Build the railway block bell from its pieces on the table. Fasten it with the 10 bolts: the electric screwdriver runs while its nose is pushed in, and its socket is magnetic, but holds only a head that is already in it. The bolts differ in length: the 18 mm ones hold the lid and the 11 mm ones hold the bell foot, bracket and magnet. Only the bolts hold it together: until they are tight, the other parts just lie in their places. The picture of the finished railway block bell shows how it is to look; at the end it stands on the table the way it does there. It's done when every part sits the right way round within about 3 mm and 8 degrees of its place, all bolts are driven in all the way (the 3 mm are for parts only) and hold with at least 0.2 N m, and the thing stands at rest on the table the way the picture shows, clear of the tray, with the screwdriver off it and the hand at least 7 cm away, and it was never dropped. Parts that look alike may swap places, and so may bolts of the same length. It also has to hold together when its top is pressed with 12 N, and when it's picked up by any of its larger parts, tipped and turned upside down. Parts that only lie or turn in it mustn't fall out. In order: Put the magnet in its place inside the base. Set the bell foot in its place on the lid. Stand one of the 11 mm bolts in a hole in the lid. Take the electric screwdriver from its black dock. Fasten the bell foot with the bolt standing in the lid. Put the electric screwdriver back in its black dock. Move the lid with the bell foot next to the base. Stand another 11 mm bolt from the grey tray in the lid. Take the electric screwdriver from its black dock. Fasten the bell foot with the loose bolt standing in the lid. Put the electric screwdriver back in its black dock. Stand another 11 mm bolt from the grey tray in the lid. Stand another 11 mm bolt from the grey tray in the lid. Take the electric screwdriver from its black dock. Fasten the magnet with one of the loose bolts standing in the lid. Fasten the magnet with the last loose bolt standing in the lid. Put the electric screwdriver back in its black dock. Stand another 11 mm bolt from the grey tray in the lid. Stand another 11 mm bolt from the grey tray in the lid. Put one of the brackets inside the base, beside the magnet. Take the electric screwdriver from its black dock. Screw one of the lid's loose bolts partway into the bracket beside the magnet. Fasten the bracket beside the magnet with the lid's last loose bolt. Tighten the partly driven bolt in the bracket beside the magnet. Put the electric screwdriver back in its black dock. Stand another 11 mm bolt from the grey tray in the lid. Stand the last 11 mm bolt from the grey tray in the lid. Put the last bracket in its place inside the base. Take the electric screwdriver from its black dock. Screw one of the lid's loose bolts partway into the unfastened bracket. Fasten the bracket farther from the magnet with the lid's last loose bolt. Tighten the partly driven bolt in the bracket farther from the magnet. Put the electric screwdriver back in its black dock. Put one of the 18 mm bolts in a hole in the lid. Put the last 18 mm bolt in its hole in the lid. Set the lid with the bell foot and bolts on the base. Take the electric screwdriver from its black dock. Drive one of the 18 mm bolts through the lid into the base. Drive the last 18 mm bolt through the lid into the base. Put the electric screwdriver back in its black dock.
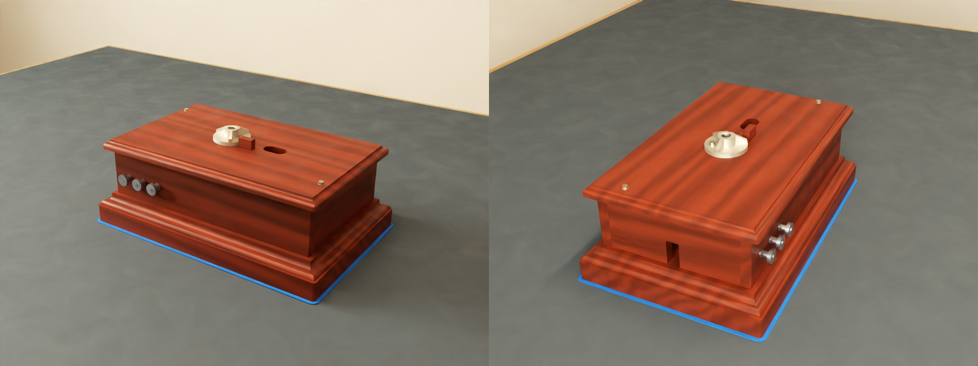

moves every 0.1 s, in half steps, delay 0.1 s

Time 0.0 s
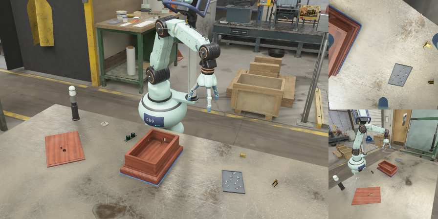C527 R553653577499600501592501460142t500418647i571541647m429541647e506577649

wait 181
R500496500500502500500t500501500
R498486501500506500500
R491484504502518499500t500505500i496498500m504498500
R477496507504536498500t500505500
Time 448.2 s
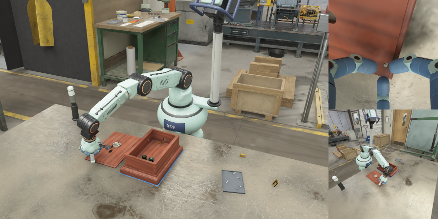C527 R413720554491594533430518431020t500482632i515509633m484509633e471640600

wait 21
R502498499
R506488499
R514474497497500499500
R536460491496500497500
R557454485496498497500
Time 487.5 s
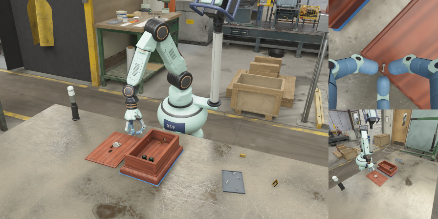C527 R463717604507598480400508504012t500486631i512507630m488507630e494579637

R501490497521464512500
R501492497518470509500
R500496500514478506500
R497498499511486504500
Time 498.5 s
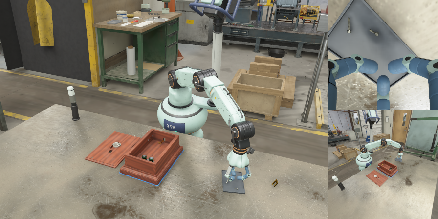C527 R584716511500600501512501401017t500483633i514508633m486508633e553629588

hold
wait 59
R500496500500502500500
R498482501500504500500
R491464504500508500500
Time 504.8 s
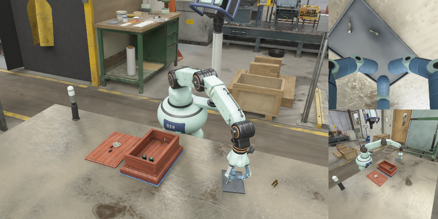C527 R584715511500600501511501401017t500483633i514508633m486508633e553628588

R477450516500516500500
R463442530500522500500
R447446542500524500500
R435456553500526500500
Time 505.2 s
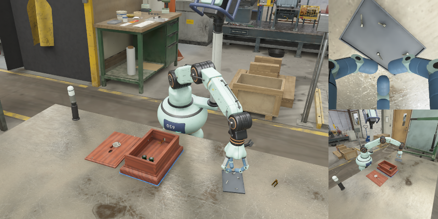C527 R578704516500600500498500400017t500483633i514508633m486508633e547612594

R428466557503526501500
R427474555503526501500
R425480556501526502500
R425484556501526502500
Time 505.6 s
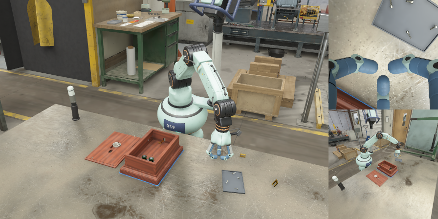C527 R560697529500600500476500403017t500483633i514508633m486508633e537596604

R424486558502526499500
R424490558502526499500
R425492556503526501500
R425496556503526501500
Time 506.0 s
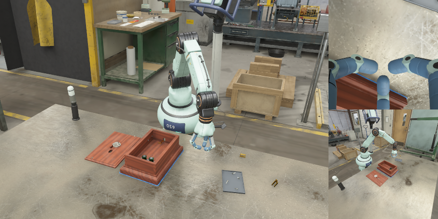C527 R543694542500600500456500410017t500483633i514508633m486508633e528585615

R426498557501526502500
R426498557501526502500
R424498558501526502500
R424498558500526500500
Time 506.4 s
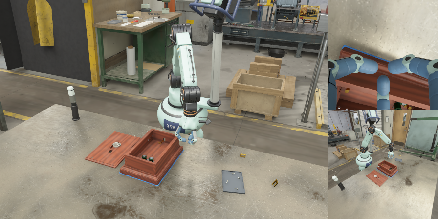C527 R528694554500600500441500419017t500483633i514508633m486508633e521579625

R426500557502526499500
R426500557503526501500
R423502557501526502500
R424504558501526502500
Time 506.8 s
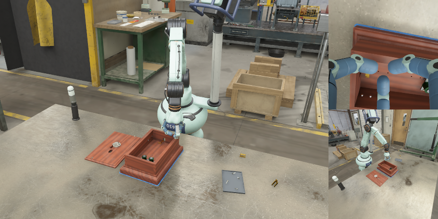C527 R511694567501600500426501433017t500483633i514508633m486508633e517574634

R425504560501526502500
R423506561501528502500
R424510558501526502500
R421514557503526501500
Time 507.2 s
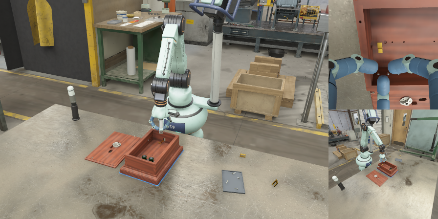C527 R495695580501600500414501449017t500483633i514508633m486508633e514572640

R421518557503526501500
R423520557501526502500
R423524557501526502500
R427530555501526502500
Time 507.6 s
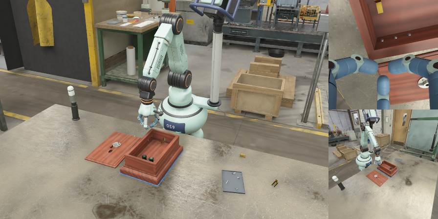C527 R478699593501600500405501468017t500483633i514508633m486508633e509572641

R438538549501524502500
R449542541501522502500
R463544528501518502500
R475544517501514502500
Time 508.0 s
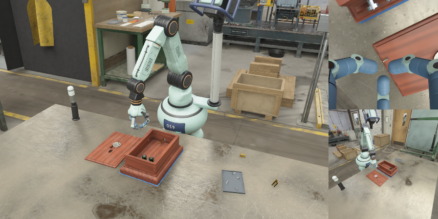C527 R465708603501600500401501485017t500483633i514508633m486508633e501576638

R488536508501510502500
R495526503501508502500
R498512501
R500504500
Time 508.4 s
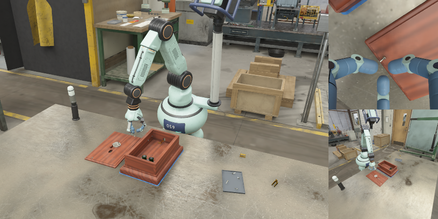C527 R462715605501600501400501493017t500483633i514508633m486508633e497579634

hold
hold
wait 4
R499510498500506500500
R499526498499516498500
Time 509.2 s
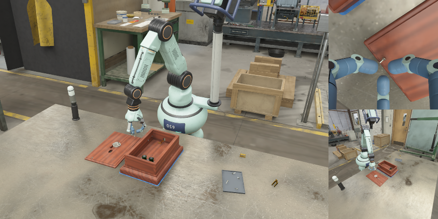C527 R462716605500600501400500494017t500483633i514508633m486508633e497579634

R499530498499518498500
R500526500498512501500
R502518499498506501500
hold
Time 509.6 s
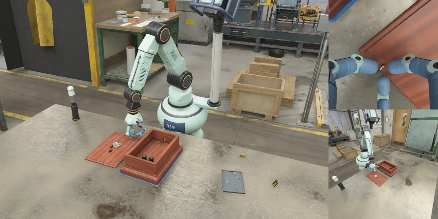C527 R462721604501600500400501504017t500483633i514508633m486508633e493582631

hold
hold
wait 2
R500502500
R500504500
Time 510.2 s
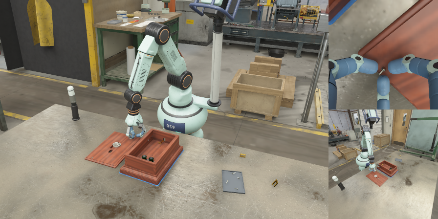C527 R462722604501600500400501504017t500483633i514508633m486508633e493582631

R500506500
R500506500
R500504500
hold
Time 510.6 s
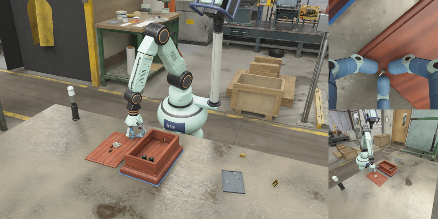C527 R462723604501600500400501504017t500483632i514508632m486508632e493583630

hold
hold
Ri501501500
hold
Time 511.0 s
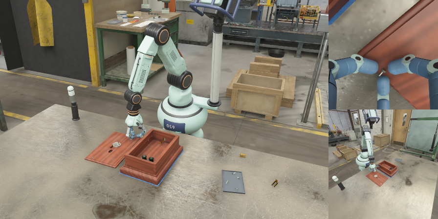C527 R462723604501600500400501504017t500483632i514508632m486508632e493583630

hold
R500502500i501501501m499500501
hold
hold
